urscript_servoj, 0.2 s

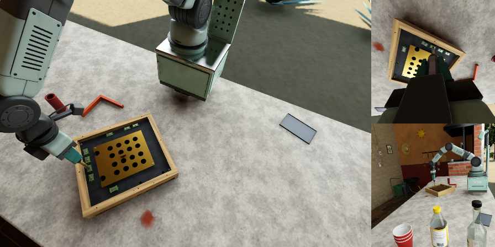R joints 9 51 0 80 0 49 -7, 570 -118 172, 0 0 -100, -3 -100 0, 29. Camera 604 231 644, -51 -19 -84, -44 89 6
servoj([0.1528, 0.8940, -0.0004, 1.3942, 0.0003, 0.8569, -0.1246])
rq_move(176)

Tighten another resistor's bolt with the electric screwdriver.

servoj([0.1548, 0.8987, 0.0013, 1.4006, 0.0016, 0.8422, -0.1267])
rq_move(255)
